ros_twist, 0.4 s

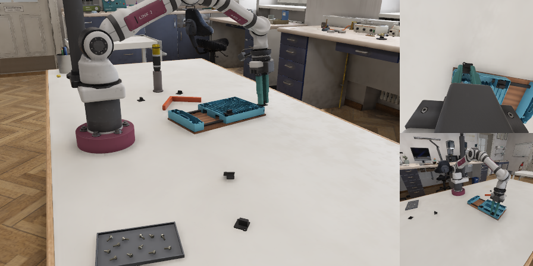R 541 -7 830, 5 -14 -99, -95 -31 0, 17. Camera -106 -1009 1186, 35 86 -38, 93 -38 0

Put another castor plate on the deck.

twist: {linear: {x: 0.001, y: 0.026, z: -0.010}, angular: {x: 0.00, y: 0.00, z: -0.15}}
gripper: {position: 0.014}
